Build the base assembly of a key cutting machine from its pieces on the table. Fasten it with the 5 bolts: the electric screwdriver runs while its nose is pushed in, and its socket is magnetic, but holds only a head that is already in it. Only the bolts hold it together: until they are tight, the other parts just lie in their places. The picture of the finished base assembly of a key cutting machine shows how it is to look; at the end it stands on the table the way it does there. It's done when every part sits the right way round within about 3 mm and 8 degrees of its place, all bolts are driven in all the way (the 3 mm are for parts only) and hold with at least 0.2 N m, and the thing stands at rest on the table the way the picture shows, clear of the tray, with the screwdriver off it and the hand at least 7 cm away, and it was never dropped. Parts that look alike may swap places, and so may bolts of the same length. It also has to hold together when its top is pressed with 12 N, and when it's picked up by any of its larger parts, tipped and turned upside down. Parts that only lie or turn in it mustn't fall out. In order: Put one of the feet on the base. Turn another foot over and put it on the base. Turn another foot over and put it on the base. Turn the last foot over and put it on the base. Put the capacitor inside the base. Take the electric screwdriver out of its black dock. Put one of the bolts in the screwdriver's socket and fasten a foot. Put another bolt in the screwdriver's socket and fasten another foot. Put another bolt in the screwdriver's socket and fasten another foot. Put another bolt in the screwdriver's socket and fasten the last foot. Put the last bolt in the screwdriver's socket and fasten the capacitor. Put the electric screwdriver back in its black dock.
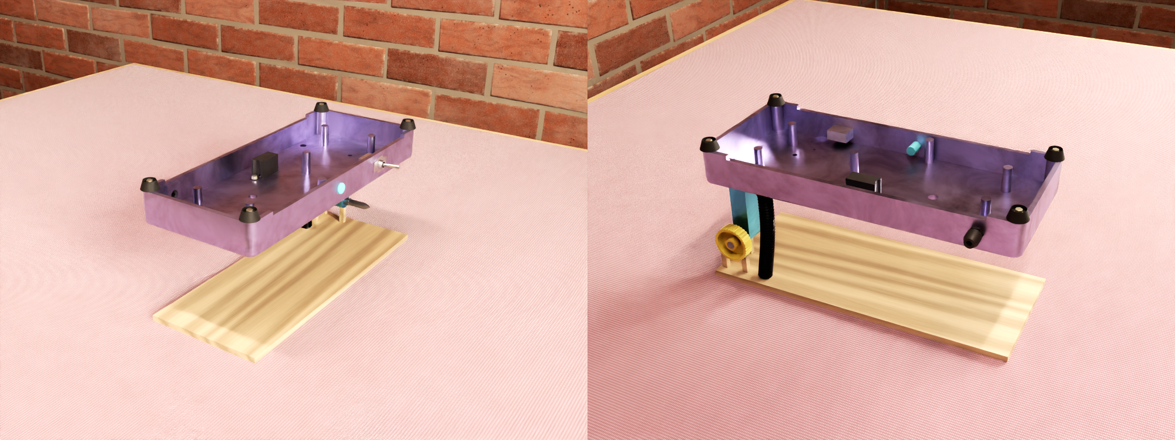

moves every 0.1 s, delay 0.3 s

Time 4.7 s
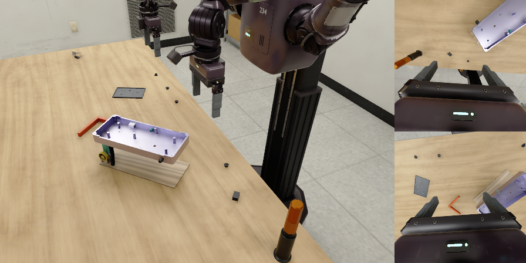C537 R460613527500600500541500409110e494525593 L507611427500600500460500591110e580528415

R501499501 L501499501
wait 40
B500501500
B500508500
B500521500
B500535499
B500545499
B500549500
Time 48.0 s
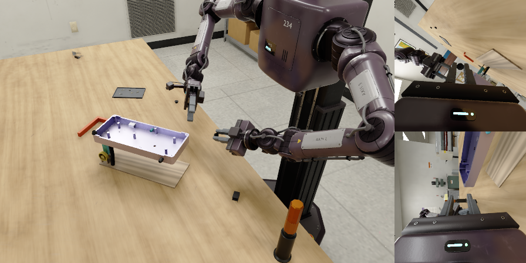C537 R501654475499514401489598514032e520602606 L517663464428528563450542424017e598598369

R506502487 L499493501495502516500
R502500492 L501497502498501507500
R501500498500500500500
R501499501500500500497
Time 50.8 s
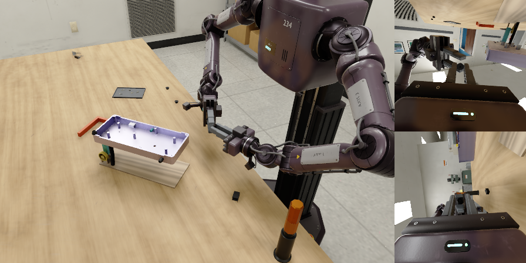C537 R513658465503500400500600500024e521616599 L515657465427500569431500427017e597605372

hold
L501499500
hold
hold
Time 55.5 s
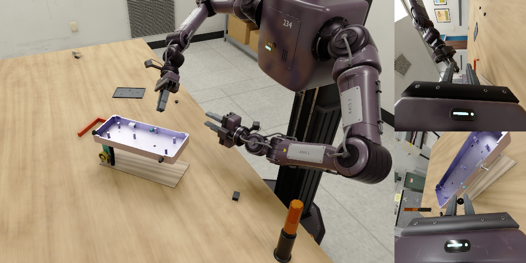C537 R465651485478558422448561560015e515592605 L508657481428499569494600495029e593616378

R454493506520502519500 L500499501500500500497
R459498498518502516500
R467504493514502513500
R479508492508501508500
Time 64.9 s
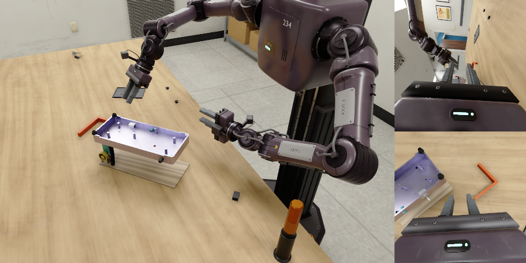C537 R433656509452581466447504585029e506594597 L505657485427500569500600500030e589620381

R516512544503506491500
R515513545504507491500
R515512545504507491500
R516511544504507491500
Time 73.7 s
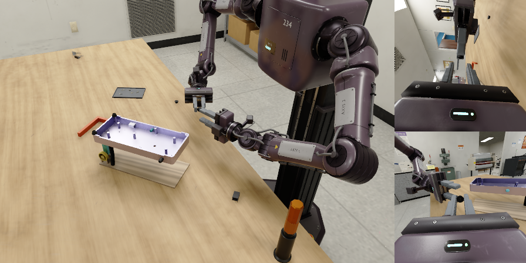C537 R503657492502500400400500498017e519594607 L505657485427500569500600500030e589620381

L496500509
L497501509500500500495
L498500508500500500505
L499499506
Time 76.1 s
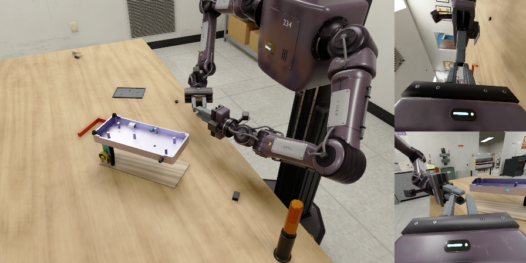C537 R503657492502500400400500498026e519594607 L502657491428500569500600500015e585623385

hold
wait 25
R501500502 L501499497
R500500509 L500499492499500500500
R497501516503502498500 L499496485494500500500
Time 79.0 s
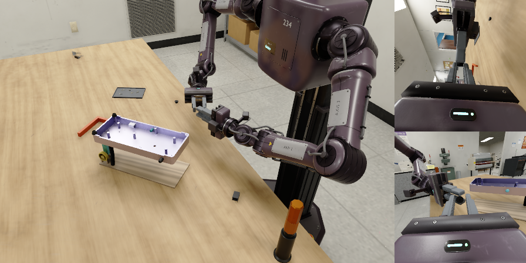C537 R503657492502500400400500498026e519594607 L502657491428500569500600500015e585623384

R489504523508505495500 L497490476484499499500
R479508528513509492505 L494485468474499498500
R468513530520513488500 L492481463468499498500
R462515530525515485503 L491479461465499497500e504450479
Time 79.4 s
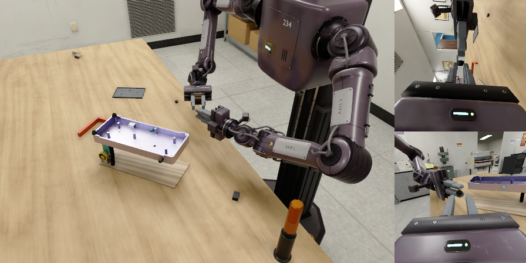C537 R502657497500503400400503500026e520591609 L501656486427505568500600492015e586620382

R461515531526516484500 L492480459464499497500
R463515532526517484500e515484506 L493484457464499497500
R469515534526517484500 L493492455464499497500e491466495
R476514538526517485500 L491498452464499497500
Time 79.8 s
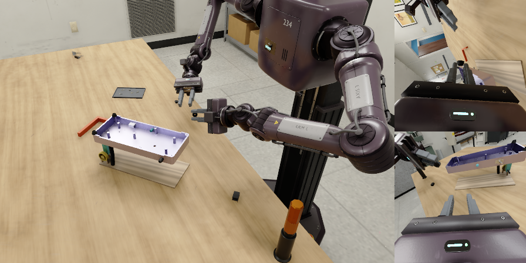C537 R484664513483541410406520528031e528576614 L496647467427543553504580440015e589596370

R485514545527517485500 L489504450464498497500
R495514549527516484503 L490508451465498497500
R502513552526516484500 L491509456469498498500
R506513554526517484500 L491511465476498498500
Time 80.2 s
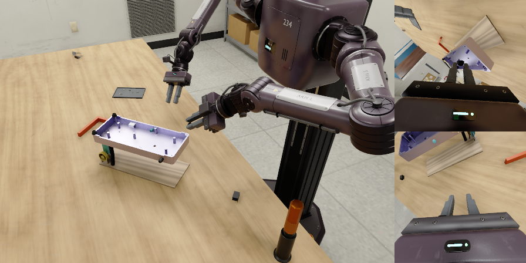C537 R474670527477573435421525556029e531573615 L493645449428564525507542410015e587585369

R508512553526517484500 L493512481487499498500e483497506
R508514547524515485500 L495510493495500499500
R507519535519511488500 L498506498
R506521522512507492500
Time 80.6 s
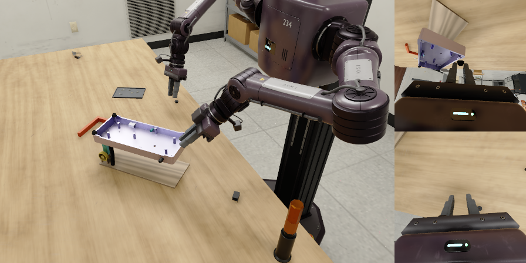C537 R475677554489597479448512584032e530573614 L488650431429571494510501400015e576580371

R505518510506503496500
R504514503
hold
hold
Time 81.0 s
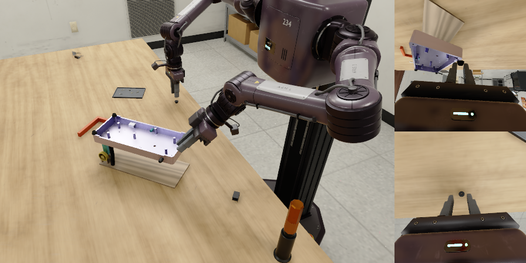C537 R476684565499600499459501591032e524579612 L487651431430571493509500400015e576581372

hold
hold
hold
hold
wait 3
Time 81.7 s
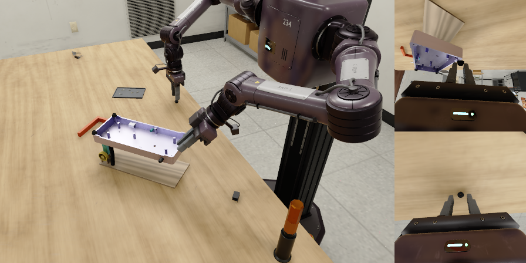C537 R477687565500600500459500591032e522581611 L487651431430571493509500400015e576581372

L501499500
L497500499
L492502498
L487505498
L485506498
L489506499
L494505499
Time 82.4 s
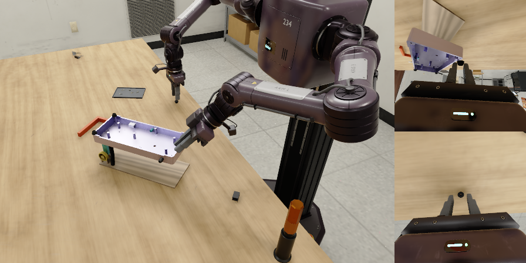C537 R477687565500600500459500591032e522581611 L484652431430571493509500400015e574581372

hold
L501500500
hold
hold
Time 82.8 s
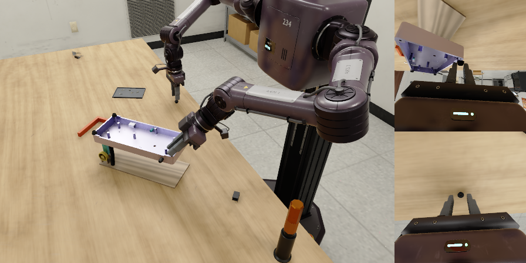C537 R477687565500600500459500591032e522581611 L479655431430571493509500400015e571582374

hold
L501501499
L501503499
L502504500
L501504501
L501504500
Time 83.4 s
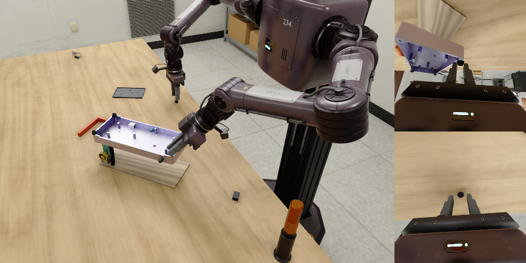C537 R477687566500600500459500591032e522581611 L479655431430571493509500400015e571583374

L501505500
L501500500500500500500
hold
hold
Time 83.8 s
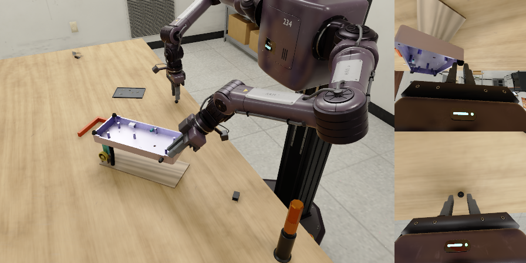C537 R477687565500600500459500591032e522581611 L479657431429570493509500400015e571583374

hold
hold
hold
L501500500500500500515
L501500500501500500510
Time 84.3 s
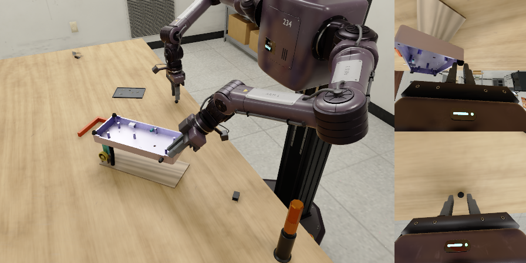C537 R477687565500600500459500591032e522581611 L479657431429570493510500400015e571583374

hold
hold
hold
hold
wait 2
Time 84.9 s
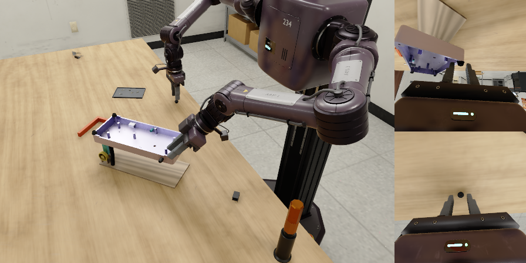C537 R477687566500600500459500591032e522581611 L479657431429571493510500400030e571583374

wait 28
R501499500500500500503 L502498500
R502503500 L504493500
R503508501500500500496 L506488500
R503510501 L507485500
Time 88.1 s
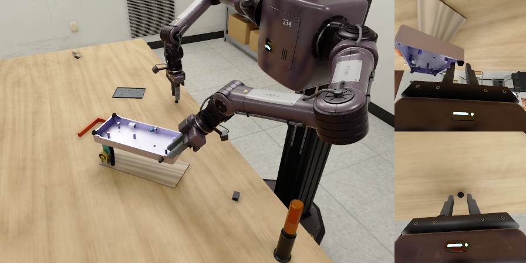C537 R477687566500600500459500591032e522581611 L479657431429571494510500400025e571583374

R502510500500500501494 L507485501
R501509499 L504490500
R501508500500500500500
hold
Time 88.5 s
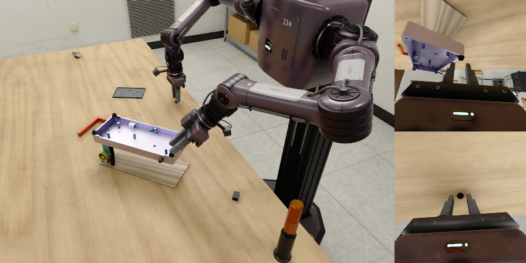C537 R477691566500600500459500591026e522581611 L481651431429570494509500400025e572582373

R501500500
R501499499500500500473 L502499500
hold
hold
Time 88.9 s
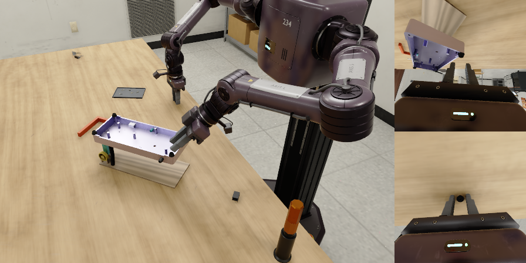C537 R477694566500600500459500591026e521583610 L482650431429571494510500400025e573581373

R501499500
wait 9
R501493499 L504499504504500500500
R501485498499499501500 L508498511509500501505
R504479488494496504500 L514495523519501502500
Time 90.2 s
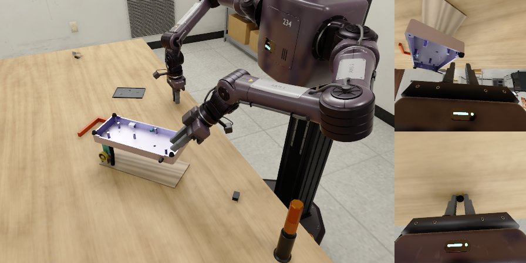C537 R477694566500600500459500591017e521583610 L482650431429571494510500400025e573581373

R508476476487492508500 L520492534528501502503
R512477464481488512500 L523489540532501502500
R515481454476484515500 L525489543535502503500
R517483449473483516500 L524495543537502503500e531517497
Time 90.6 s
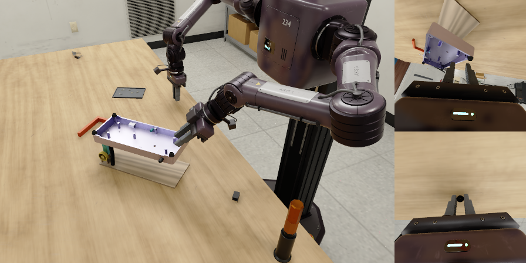C537 R478687562496600493455504589017e524579612 L486649439429569509509522403028e578583371

R517482448472483517500 L523502541537502503500
R517481449472483517500e507497502 L522510539537501503500
R518480450472482517500 L521516537537501503500
R518478450472482517500 L521518535536501503500
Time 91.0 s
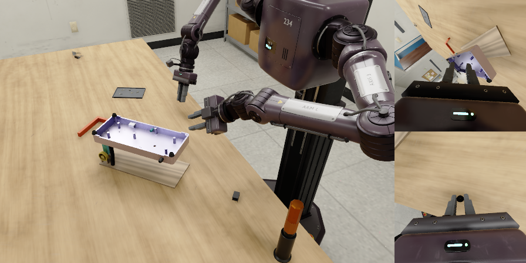C537 R485678539479585451430522568017e534567616 L498646460427549548505574432028e594591369

R519478451472483517500 L521519532535501503500e494541517
R520478452473483517500 L514516530528501503505
R520478453473483517500 L504510528519501502500
R520479455474484516500 L496505521510500501500
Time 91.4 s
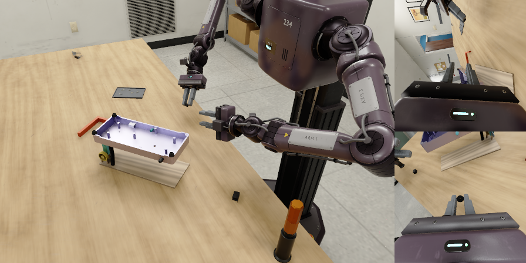C537 R492670520479556420411524540017e533570615 L505653474427519565503597475028e596604372

R521481459476485515500 L493502514504500501500
R516486469482488511500 L496500507501500500505
R510491481489492507500 L499499501500500500497
R506495491495496503500
